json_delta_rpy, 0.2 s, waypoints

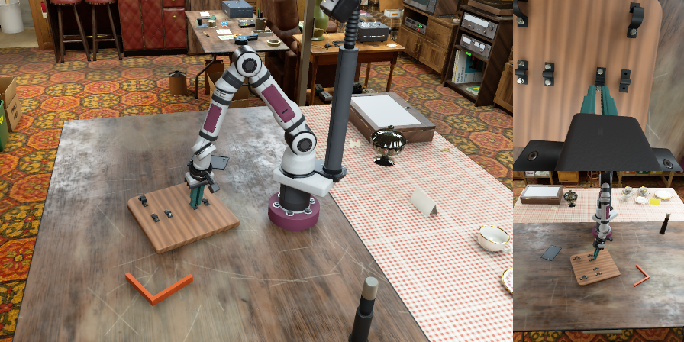R 177 -272 50, -12 -26 -96, -89 45 -1, 8. Camera 1142 506 932, -74 -42 -52, -51 86 3

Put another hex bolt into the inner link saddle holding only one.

{"arm": {"position": {"x": -1.4, "y": 1.5, "z": -7.0}, "grip": 0.00}}
